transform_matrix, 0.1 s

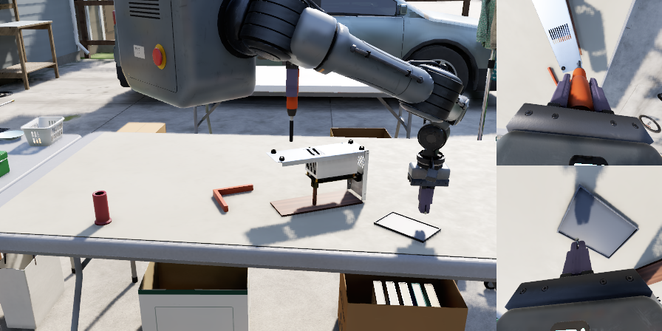R 565 -240 57, 2 2 -100, -74 67 0, 2. L 331 39 364, -1 0 -100, -70 -71 0, 35. Base. Camera -522 -924 642, 55 75 -36, 80 -60 -2
right matrix: -0.671 -0.741 0.019 0.565 -0.740 0.672 0.024 -0.240 -0.030 0.002 -1.000 0.057; gripper: 0.002
left matrix: 0.711 -0.703 -0.006 0.331 -0.703 -0.711 0.004 0.039 -0.007 0.002 -1.000 0.364; gripper: 0.035
base: 0.000 0.000 0.000

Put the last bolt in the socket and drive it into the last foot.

right matrix: -0.526 -0.850 -0.017 0.575 -0.850 0.526 -0.029 -0.230 0.033 0.000 -0.999 0.064; gripper: 0.000
left matrix: 0.711 -0.704 -0.005 0.340 -0.704 -0.711 0.003 0.033 -0.005 0.001 -1.000 0.368; gripper: 0.025
